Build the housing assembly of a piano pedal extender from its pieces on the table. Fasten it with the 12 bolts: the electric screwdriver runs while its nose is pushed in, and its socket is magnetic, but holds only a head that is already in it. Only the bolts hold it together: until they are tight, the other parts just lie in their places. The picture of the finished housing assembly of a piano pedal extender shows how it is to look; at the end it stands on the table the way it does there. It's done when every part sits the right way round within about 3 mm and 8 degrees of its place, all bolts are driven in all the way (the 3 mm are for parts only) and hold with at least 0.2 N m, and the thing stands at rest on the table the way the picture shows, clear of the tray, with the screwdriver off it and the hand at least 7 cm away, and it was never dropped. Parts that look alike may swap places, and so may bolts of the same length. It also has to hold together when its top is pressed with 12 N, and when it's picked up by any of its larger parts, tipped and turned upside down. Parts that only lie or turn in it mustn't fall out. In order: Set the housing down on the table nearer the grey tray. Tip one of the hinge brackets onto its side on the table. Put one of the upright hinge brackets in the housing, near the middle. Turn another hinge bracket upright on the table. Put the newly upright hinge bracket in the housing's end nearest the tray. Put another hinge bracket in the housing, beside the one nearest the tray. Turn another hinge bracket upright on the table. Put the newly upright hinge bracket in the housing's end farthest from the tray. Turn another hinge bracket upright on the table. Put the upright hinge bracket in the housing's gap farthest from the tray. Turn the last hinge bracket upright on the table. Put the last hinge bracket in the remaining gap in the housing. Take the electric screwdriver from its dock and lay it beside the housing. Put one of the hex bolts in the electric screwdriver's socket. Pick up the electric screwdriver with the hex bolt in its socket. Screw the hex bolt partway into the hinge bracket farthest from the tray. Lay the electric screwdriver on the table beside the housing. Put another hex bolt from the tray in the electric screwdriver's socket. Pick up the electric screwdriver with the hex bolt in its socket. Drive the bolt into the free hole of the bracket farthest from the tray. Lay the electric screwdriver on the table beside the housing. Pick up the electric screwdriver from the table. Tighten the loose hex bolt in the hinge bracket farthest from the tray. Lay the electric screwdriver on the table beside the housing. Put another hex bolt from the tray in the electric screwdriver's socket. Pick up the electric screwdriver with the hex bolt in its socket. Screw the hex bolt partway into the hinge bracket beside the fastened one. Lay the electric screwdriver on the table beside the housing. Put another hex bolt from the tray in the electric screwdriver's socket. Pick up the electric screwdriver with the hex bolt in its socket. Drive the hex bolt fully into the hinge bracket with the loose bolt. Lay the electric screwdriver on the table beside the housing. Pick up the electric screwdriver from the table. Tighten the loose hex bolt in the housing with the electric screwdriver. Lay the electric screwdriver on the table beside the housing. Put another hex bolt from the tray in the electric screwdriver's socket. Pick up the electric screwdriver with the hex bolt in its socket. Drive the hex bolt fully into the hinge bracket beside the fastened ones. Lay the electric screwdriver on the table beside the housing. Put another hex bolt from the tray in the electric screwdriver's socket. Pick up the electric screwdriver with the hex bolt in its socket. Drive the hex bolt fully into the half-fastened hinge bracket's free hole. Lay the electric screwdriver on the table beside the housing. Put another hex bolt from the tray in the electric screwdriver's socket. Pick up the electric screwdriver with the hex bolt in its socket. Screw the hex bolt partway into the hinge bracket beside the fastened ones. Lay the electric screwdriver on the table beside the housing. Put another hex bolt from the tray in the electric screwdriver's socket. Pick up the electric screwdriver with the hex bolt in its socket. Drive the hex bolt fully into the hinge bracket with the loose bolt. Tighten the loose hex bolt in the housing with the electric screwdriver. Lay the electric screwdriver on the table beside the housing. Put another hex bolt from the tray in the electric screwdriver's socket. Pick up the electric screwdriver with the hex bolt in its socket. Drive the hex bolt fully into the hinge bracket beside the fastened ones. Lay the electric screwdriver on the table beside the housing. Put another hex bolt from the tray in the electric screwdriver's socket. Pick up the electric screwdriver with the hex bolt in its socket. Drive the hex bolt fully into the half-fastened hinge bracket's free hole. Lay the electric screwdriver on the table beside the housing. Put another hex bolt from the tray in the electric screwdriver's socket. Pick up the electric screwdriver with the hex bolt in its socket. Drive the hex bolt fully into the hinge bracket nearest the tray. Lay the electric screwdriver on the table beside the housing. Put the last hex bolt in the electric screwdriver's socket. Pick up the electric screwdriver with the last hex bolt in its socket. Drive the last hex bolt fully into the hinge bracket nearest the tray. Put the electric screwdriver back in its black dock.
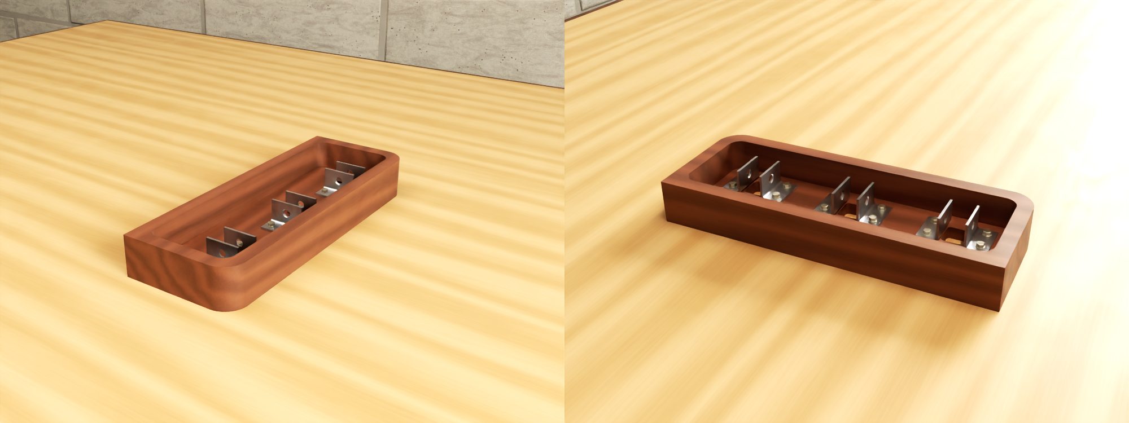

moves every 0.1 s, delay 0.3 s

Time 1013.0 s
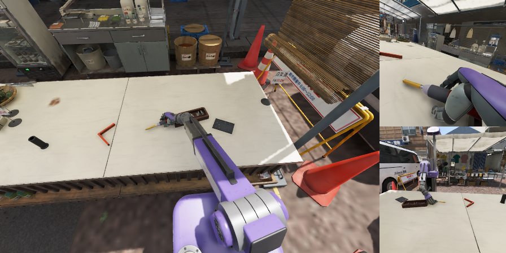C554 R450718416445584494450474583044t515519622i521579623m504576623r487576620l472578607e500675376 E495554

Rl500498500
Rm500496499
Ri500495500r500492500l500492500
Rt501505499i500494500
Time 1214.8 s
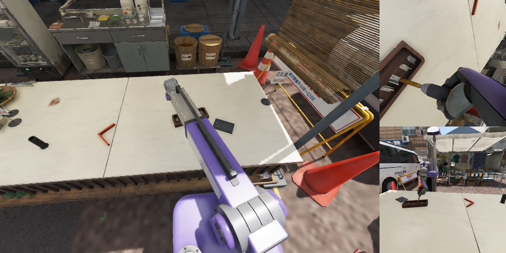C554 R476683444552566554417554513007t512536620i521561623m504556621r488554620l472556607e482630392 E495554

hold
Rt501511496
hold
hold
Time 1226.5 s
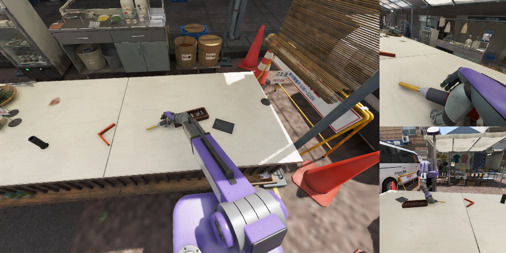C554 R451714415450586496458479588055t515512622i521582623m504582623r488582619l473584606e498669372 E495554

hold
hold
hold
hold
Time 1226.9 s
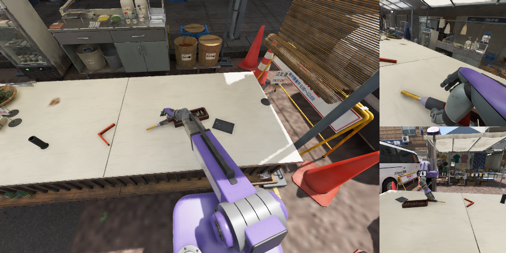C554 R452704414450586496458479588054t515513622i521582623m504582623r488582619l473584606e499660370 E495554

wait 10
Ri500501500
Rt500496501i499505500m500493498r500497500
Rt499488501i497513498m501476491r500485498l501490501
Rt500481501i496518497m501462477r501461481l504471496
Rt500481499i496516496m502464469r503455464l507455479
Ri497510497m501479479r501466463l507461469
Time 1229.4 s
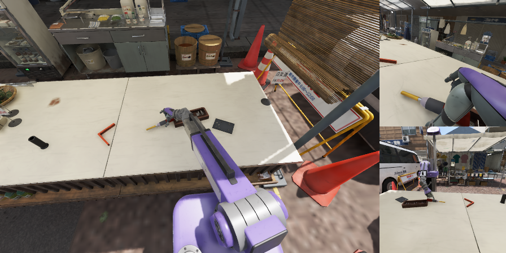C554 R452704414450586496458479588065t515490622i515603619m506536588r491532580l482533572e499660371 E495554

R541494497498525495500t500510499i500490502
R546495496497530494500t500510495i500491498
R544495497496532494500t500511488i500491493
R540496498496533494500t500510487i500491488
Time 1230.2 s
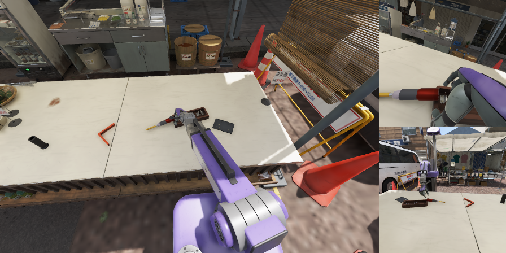C554 R473703414460591513504487599034t515512612i515585615m506536587r492532579l482532571e504654357 E495554

R538500500493540496500t501511499i501490500
R538501501492540497500t501511499i501489499
R537501501492540499500i501490499
R536501500492540500500t500505500i501495499
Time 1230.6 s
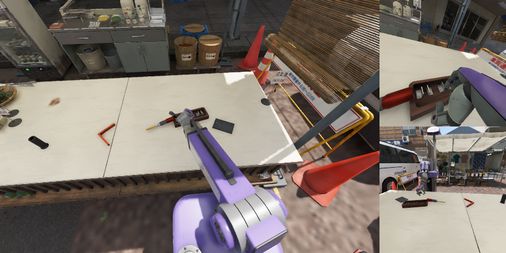C554 R488702414474594521549494587017t517523604i517573605m506536587r492532579l482532571e500650355 E495554

R536501499492540501500t500501501i500499500
R536502499491539501500t500498499i501495498m500499498r500499498l500500499
R536502500491539503500t501505495i502488493m500498496r500499496l501499497
R537502500492539504500t502513492i504483489m500498496l501499496
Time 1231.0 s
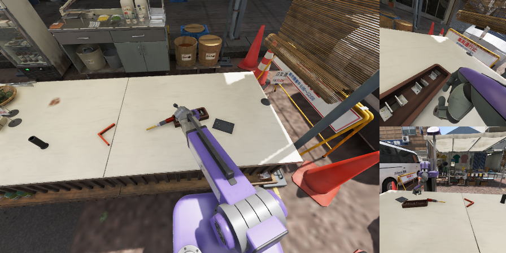C554 R502703414486597522586500552000t517534604i518561604m506536587r492532579l482532571e496648363 E495554

R539504500493540505500t501512494i502490493m500498496r500499496l502499496
R540506499494540505500t499498502i498509505m500501503r500501502l500501502
R541508498495539506500t499496503i498510506m500501503l500501502
R542509498495539507500t499496503m500502504
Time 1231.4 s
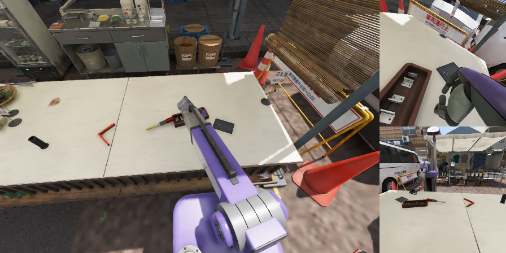C554 R515704414492598517600507503000t518538600i521551599m507535583r492531576l482532568e499647377 E495554

R545513499496539508500t500497502l500501502
R546516500497538508500
R542521500499534507500l500500502
R534524500500529506500t500500501
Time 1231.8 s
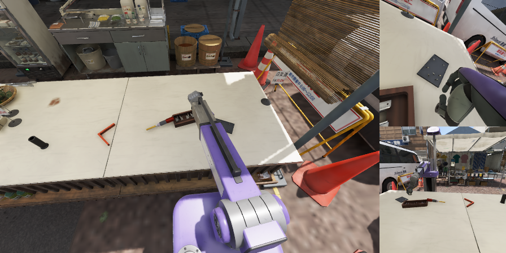C554 R530706413492599514588514454000t517537602i519559603m507535586r492532578l482532569e513648391 E495554

R523526500500520504500
R513524500500512502500
R506516499500506501500
hold
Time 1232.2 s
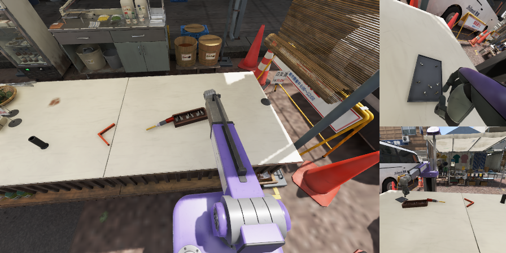C554 R545714413490598516557519420000t518536604i519560604m507536586r492532579l482532570e532654400 E495554

hold
hold
hold
hold
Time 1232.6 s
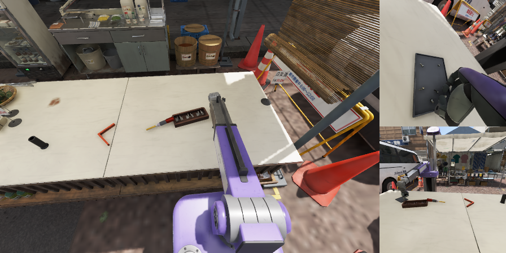C554 R549721414490598518546520414000t517536604i519560604m507536586r492532579l482532570e538659402 E495554

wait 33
R502500500
R505501501500501500500
R509502502
R511503502500502500500
R510504501
R506505500
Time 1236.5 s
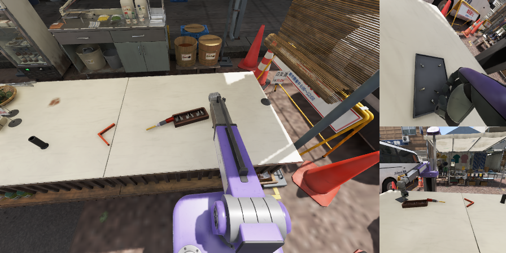C554 R549721414490598518546520414000t517536604i519560604m507536586r492532579l482532570e538659403 E495554

R502506500
R501505500
R500504500
hold
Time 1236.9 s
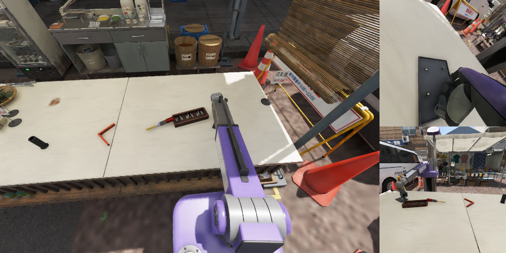C554 R553723415490598518545520413000t517536604i519560604m507536586r492532579l482532570e541661404 E495554

hold
hold
Ri499502502
hold
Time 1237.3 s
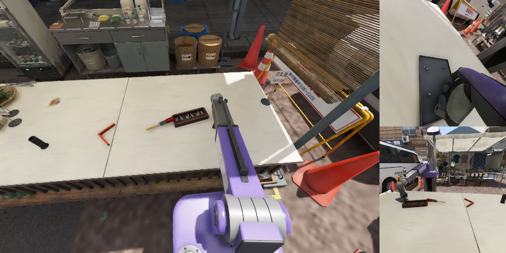C554 R553724415490598518545520413000t517536604i519559603m507536586r492532579l482532570e541662404 E495554

Ri499502503
hold
Ri499503503
R500501500
hold
Ri499504503
R500501500499501500500t500501500i499502502
R500501500495501498500t500503499i500498500m500500499r500499498l500500499
R499502501490500496500t501505497i501496498m500498496r500499496l501499496
R499502501488500495500t501506496i501495497
R499501501490500495500t500504498i500497498m500498496r500499496l502499496
R500500500494500497500t500504499i500497499m500498496r500499496l502500496
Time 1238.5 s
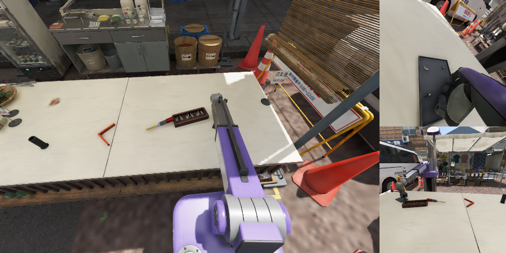C554 R553724414492599514544516412000t517537604i519558603m507536586r492531578l482532570e541663405 E495554

Rt500504499i500497499m500498496r500499496l501500496
R501500499m500499496r500499496l501499496
Rt501504498i501496498m500499496r500499496l500499496
Rm500499496r500499496l500500496
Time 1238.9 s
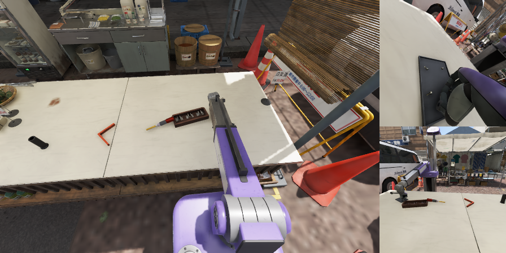C554 R553725414497600502545503411000t518542602i520554601m507533581r492530573l484531564e538666412 E495554

Rm500499496r500499496
Rm500499496r500499496l500500498
Rm500500497r500500496l500500498
Rm500500497r500500496
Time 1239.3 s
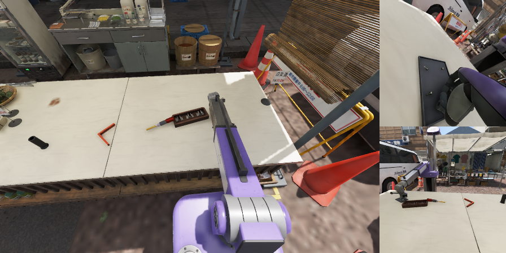C554 R553725414497600502545503411000t518542602i520554601m507532576r492529569l483530559e538667412 E495554

hold
R501498500t500504499i500497499m500501498r500500497
R500495499t500503499m500501498
R498491499t500502499i500498499
R495488498m500501500r500501499l501500501
R493488498m500500501l501500502
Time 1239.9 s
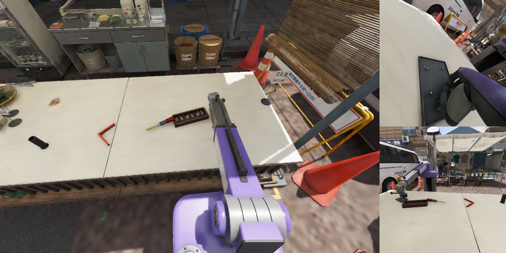C554 R553725414497600502545503411000t518542602i520554602m507532571r492529564l483531556e538666412 E495554

R492490498t500502499m500500502r499501500
R493493498m500500503l500500503
Rr499500500
hold
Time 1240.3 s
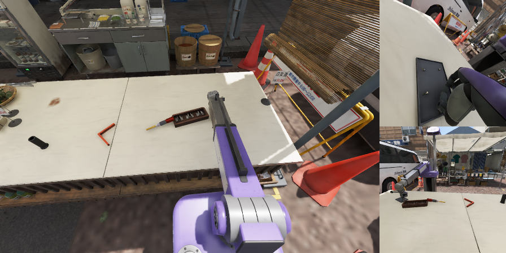C554 R551721414497600502545503411000t518542603i520554602m507533570r492529564l483531557e537663411 E495554

Rm500500501r500500501l501500502
Rm500500501
Rl501500502
Rm500500501
R500498499
R493493499500497500500
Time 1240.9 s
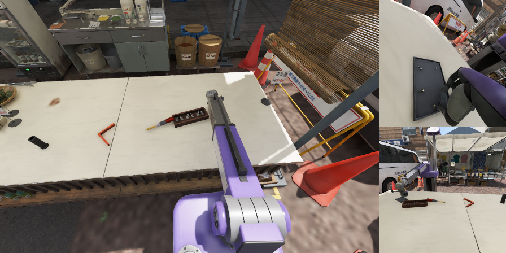C554 R549720414497600502545503411000t518542603i520554602m507533574r492529567l483530559e535662411 E495554

R484487499500493500500
R470484498500487500500
R460484497499482500500
R450487494499476500500
R445490492499472500500
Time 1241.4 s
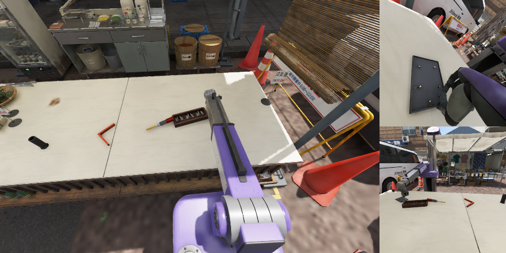C554 R545717414497600502550503414000t518542603i520554602m507532574r492529567l483530559e532660410 E495554

R442492492499468500500
R443493494498466499500
R444494494498465499500
R446495493499464499500
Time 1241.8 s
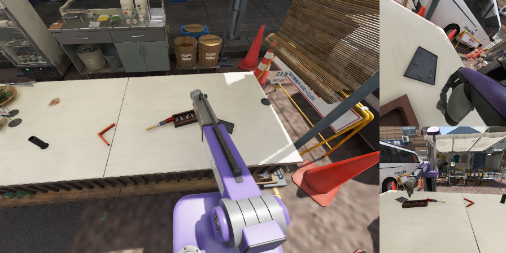C554 R526713411497600500575502434000t518543603i520554602m507532574r492529567l483530559e513656404 E495554

R447496492499462500500
R448497494499462499500
R449497494499462499500
R451498495500463499500
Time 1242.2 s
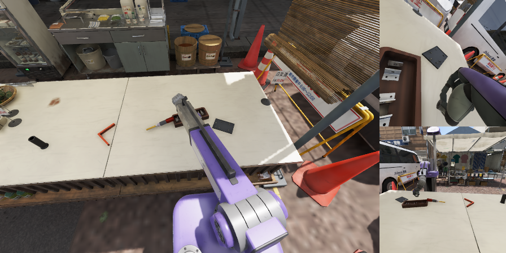C554 R505711409500600497597500475000t518543603i520554602m507532574r492529567l483530559e489655393 E495554

R451498494500462499500
R451498495500462499500
R449499493500462499500
R447501491500463499500
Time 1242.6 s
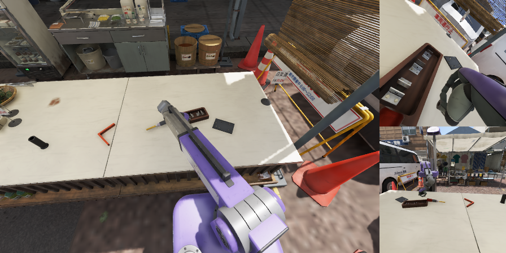C554 R486710407503600496597498524000t518543603i520554602m507532574r492529567l483530559e472654379 E495554

R448503491501463499500
R448503493501462500500t499501500
R447503494501462500500
R446502494501463500500
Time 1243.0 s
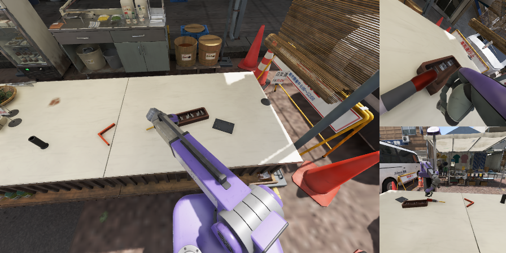C554 R466711405507600498574496568000t518543603i520554602m507532574r492529567l483530559e461654366 E495554

R443504494501464500500t500502499
R442507494501465500500t501502499i500499500
R444510494501468500500l501501502
R501499500500500500500
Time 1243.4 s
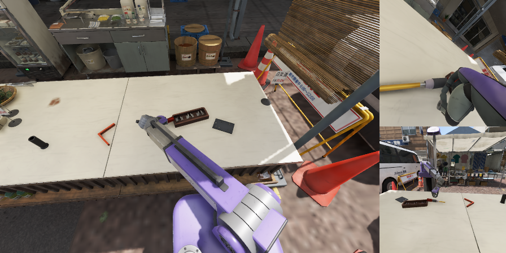C554 R446712403509600503533495594000t517543603i520553601m507532574r492529567l483530559e453656356 E495554

hold
Rt500502499
hold
hold
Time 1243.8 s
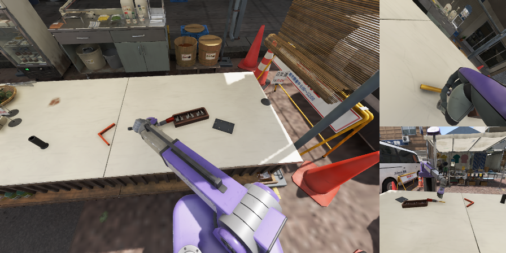C554 R435713402510599505511494599000t518543603i520553602m507532574r492529568l483531560e446658353 E495554

hold
hold
R504498498t500501499m500501501
R511494495499501502500t500498500i500502501m500501503r500500502l501500503
R520489492498502504500t500494502i499505502m500500507r499501507l500500505
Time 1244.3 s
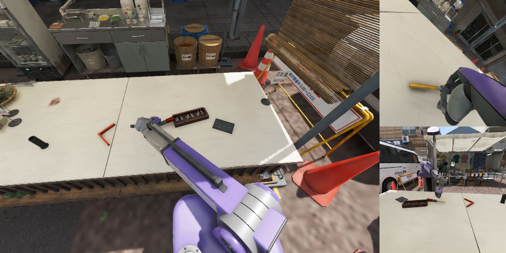C554 R438713402509599504516494599000t518544603i520553602m507532574r492529568l483531560e449657354 E495554

R528486490497502506500t500493502i499507502m499502510l499501509
R530487489497502507500t500494502m499502506r499502505
R526492490497502506500t500497500m499503505r500501503
R519497492m500501503r500501502
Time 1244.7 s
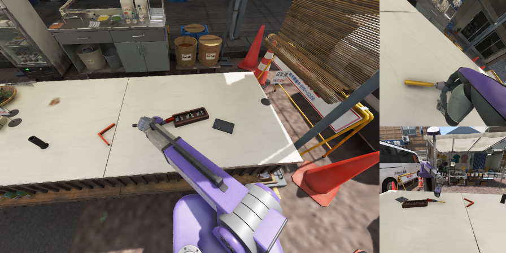C554 R442711400506600503517496598000t517540604i519556603m507533579r492530572l483531563e453655353 E495554

Rm500501503l500501502
Rr500500501l500501502
R501499500
hold
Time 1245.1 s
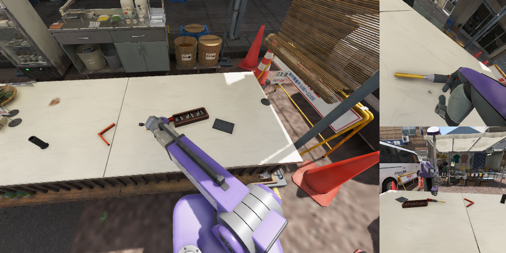C554 R451708397500600499519501598000t517536604i519560604m506536585r491532577l482532569e464651350 E495554

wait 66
Rt500500499i500499501
Rt500503495i499499507
Rt501507489i498496514
Rt502508482i499492514
Rt503506482i500491508l499500501
Rt502503489
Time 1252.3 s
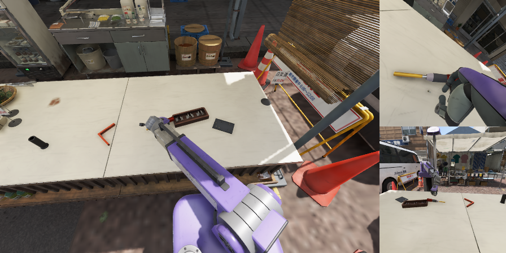C554 R451708397500600499520501598000t518537603i519559606m506536586r491532578l482532570e465651350 E495554

Rt501501494
Rt501500496
Rt500501497
Rt500501498
